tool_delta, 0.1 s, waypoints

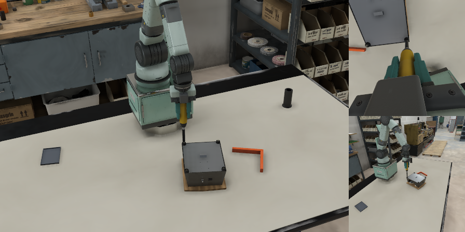R 3 960 1502, 0 100 0, -99 0 -10, 30. Camera 1198, -2 54 84, 100 3 0

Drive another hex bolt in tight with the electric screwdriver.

R501500501500500500470
